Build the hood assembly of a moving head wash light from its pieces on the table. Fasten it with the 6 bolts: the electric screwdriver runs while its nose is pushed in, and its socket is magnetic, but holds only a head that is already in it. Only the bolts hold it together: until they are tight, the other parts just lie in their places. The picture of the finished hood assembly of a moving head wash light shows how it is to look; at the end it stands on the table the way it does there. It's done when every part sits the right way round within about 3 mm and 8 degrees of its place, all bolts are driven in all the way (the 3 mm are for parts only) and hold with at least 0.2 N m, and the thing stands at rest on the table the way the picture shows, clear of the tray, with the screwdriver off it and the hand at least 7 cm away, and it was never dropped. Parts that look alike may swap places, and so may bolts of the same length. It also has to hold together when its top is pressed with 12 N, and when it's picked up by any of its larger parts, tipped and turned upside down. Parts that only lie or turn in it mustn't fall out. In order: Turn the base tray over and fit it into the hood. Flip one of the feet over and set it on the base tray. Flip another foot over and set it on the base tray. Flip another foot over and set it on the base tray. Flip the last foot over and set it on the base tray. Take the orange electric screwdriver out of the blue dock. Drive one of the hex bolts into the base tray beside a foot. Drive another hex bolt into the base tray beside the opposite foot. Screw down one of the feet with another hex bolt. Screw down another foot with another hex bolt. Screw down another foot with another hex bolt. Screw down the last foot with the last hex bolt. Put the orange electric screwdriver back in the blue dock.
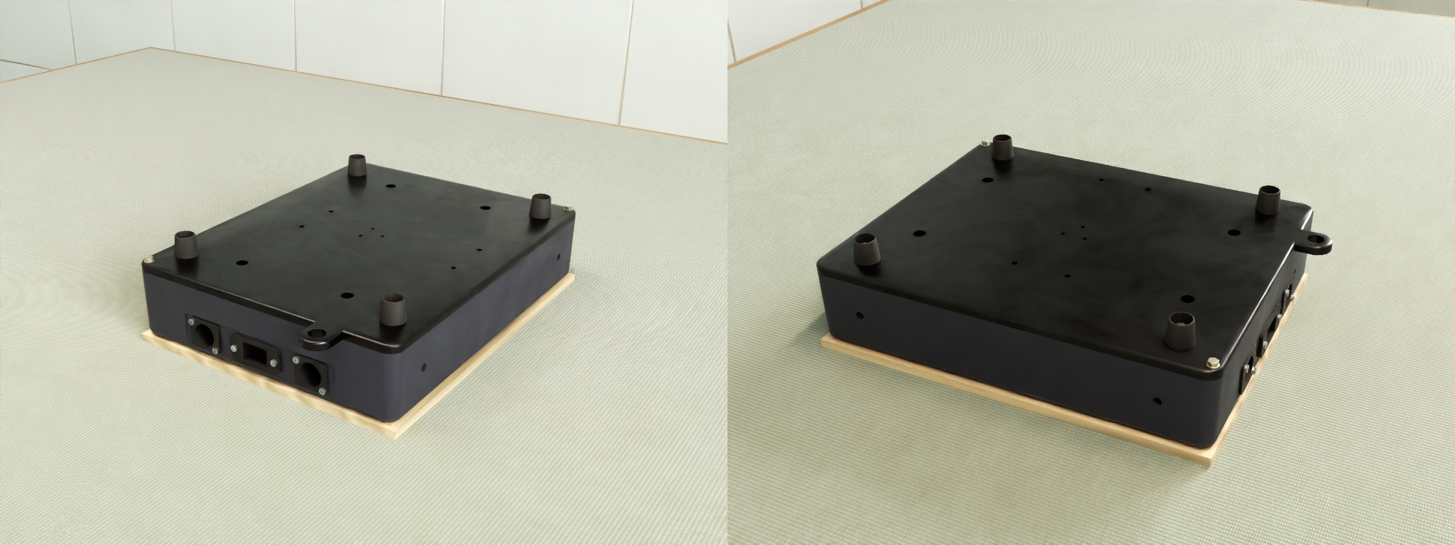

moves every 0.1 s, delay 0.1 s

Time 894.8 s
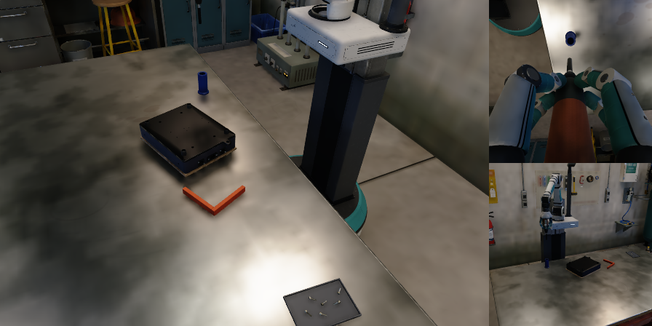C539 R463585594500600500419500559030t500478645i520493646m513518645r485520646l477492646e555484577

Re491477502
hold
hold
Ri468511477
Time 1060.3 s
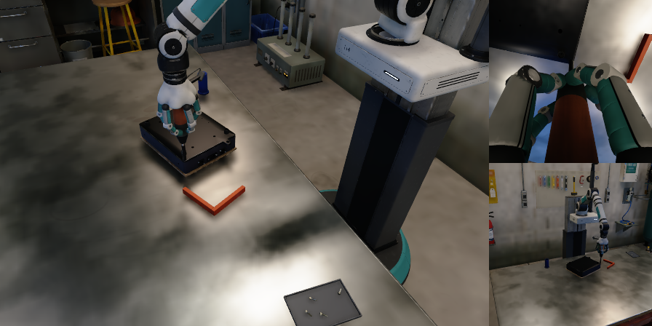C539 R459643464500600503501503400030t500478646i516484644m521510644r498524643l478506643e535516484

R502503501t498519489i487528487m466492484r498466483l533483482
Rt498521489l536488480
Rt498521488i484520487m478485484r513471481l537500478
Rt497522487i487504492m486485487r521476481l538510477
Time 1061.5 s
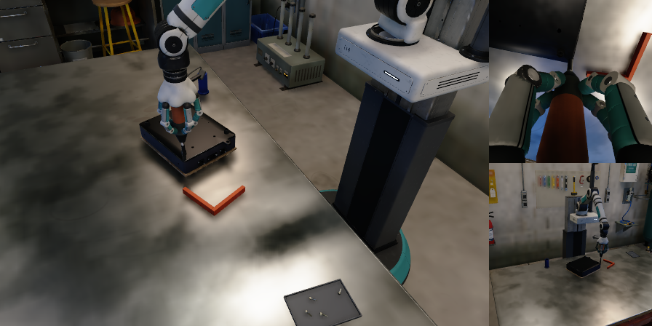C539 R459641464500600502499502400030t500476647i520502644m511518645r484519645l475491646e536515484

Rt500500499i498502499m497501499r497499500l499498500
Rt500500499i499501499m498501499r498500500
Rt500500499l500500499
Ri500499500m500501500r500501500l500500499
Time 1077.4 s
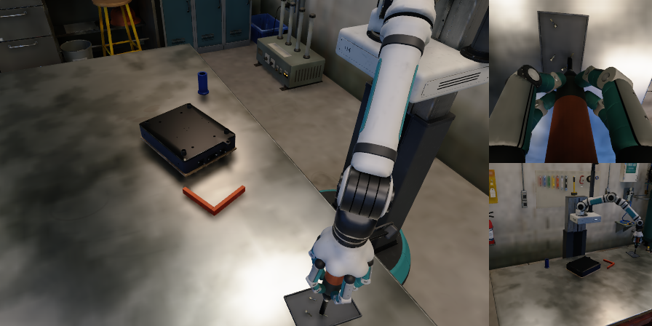C539 R545654350499600500446499416030t500477646i521493646m513519646r486519647l478493646e576532427

R501501502t499522488l533512477
R501501502t499522488
R501500502t499522488r519472479
Rt499522487l532512477
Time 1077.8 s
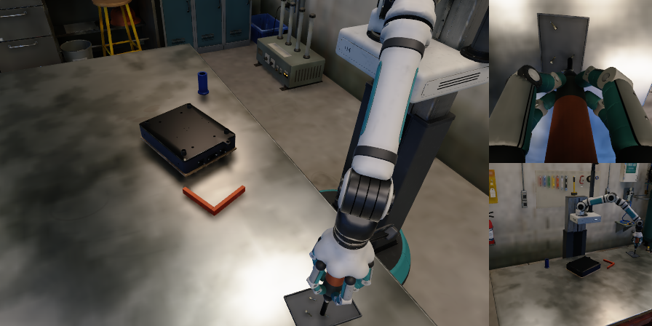C539 R546656350499600500446499416030t500477646i522493646m513519646r486519647l478493646e576532427

Rt499522487
Rt499522487
Rt499522488i471508481
Rt499522488
Rt499522488
Rt499522487
Rt499522487
Rt499522488
Rt499522488
Rt499522488
Rt499522487r520473478
Rt499522487
Rt498522487
Rt498522487
Rt498522487
Rt498522487
Rt498522487
Rt498522487
Rt498522487
Rt498522487
Rt498522487
Rt498522487
Rt498522487
Rt498522487
Rt498522487
Rt498522487
Rt498522487
Rt498522487
R501499501500501500500t498522488
R503498502500503500500t498522488m480477481
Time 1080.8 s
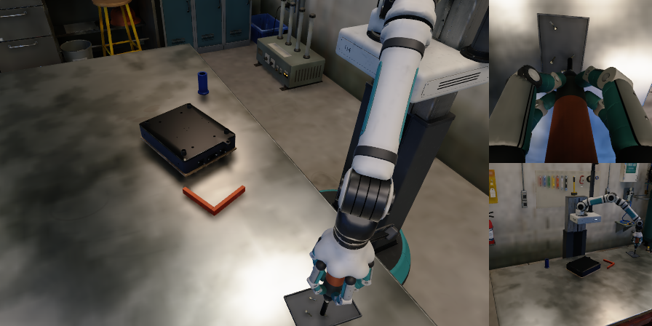C539 R546656350499600500446499416030t500477646i522493646m513519646r486519647l478493646e576532427

R507498503500506500500t498522488r519473479
R511498504500509500500t498522487
R513498504500512500500t498522487
R514498505500513500500t498522487
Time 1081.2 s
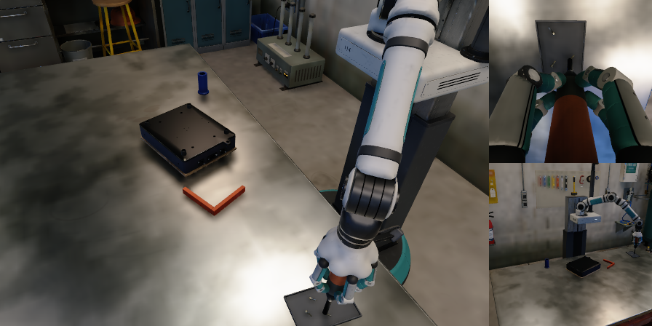C539 R549656351499600500438499422030t500477646i522493646m513519646r486519647l478493646e578530427

R515498505500512500500t498522487
R514498504500512500500t498522487
R513499504500512500500t498522487
R514499504500513500500t498522487
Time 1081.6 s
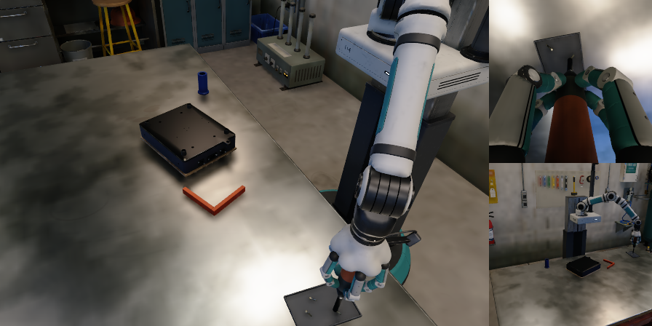C539 R554656352499600500424499435030t500477646i522493646m513519646r486519647l478493646e581528427

R514498504500513499500t498522487
R513498504500512499500t498522487
R512498504499511500500t498522487
R512498504499507500500t498522487
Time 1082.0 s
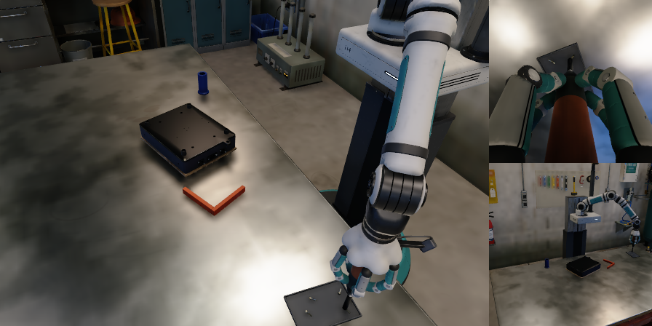C539 R559656353499600500415500448030t500477646i522493646m513519646r486519647l478493646e583526428

R511499504500503500500t498522487
Rt498522488
Rt498522487
R500498501t498522487
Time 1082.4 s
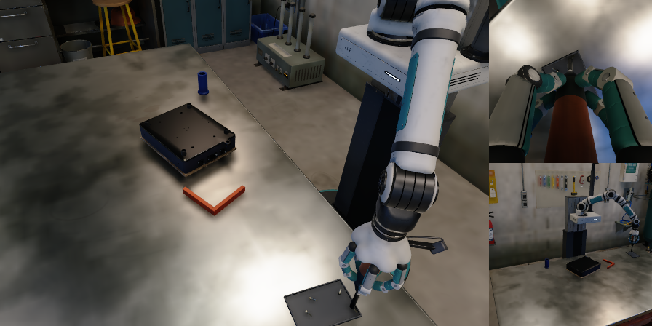C539 R563656354499600500411499454030t500477646i522493646m513519646r486519647l478493646e585525428

Rt498522487i472508482
Rt498522487
Rt498522488
Rt498522488
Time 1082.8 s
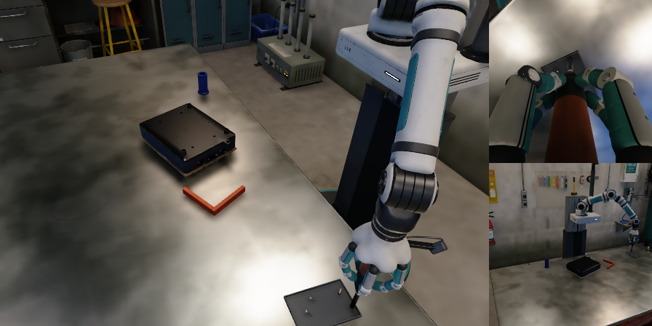C539 R563656354499600500411499454030t500477646i522493646m513519646r486519647l478493646e585525428

Rt498522488
Rt498522487
Rt498522487
Rt498522487
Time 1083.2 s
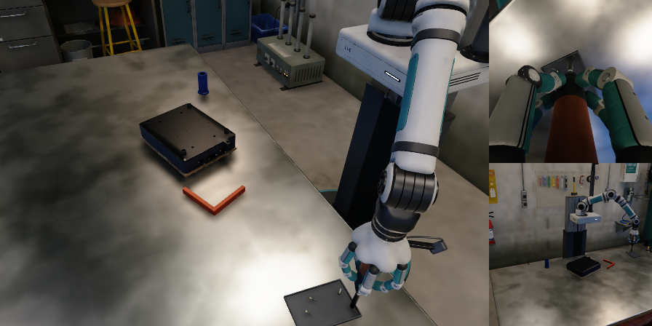C539 R563656354499600500411499454030t500477646i522493646m513519646r486519647l478493646e585525428

Rt498522487
Rt498522487
Rt498522487
Rt498522487
